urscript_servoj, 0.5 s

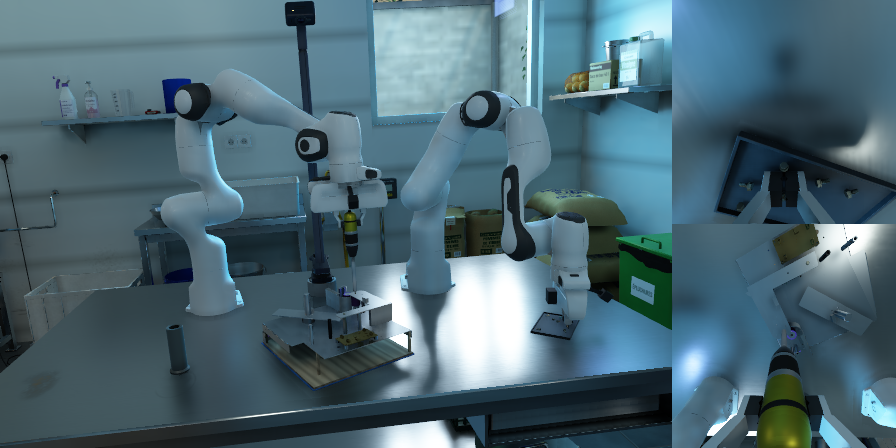R joints 26 -4 29 125 1 57 53, 363 68 314, 2 1 -100, 0 -100 -1, 34. L joints -54 28 14 139 -27 15 -123, 442 632 17, -1 0 -100, 95 -30 -1, 3. Camera 1630 -83 572, -98 9 -20, 10 99 -6
servoj([0.4486, -0.0635, 0.5008, 2.1872, 0.0237, 0.9975, 0.9332]) # right
rq_move(145) # right
servoj([-0.9485, 0.4866, 0.2482, 2.4325, -0.4694, 0.2651, -2.1473]) # left
rq_move(247) # left

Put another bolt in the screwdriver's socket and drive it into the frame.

servoj([0.4477, -0.0697, 0.4987, 2.1750, 0.0277, 1.0160, 0.9272]) # right
rq_move(177) # right
rq_move(238) # left
